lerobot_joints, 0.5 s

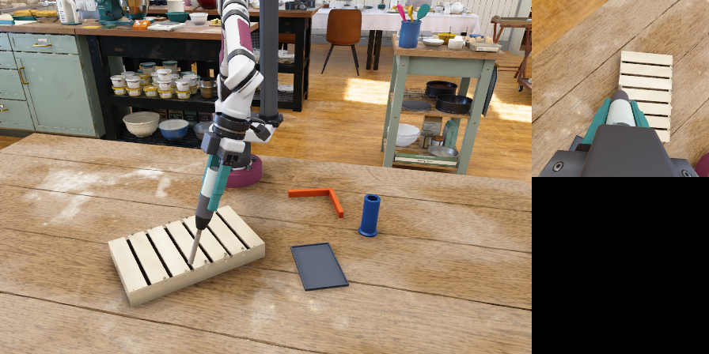R joints -21 30 91 -41 63 63, 462 91 954, 24 -26 -94, -73 -69 0, 35. Camera 1113 360 1376, -86 -20 -47, -23 97 0
{"j1.pos": -21.0, "j2.pos": 29.5, "j3.pos": 90.5, "j4.pos": -41.3, "j5.pos": 63.4, "j6.pos": 63.3, "grip.pos": 43}

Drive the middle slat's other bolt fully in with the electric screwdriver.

{"j1.pos": -10.2, "j2.pos": 36.4, "j3.pos": 72.9, "j4.pos": -25.2, "j5.pos": 82.8, "j6.pos": 33.1, "grip.pos": 1}
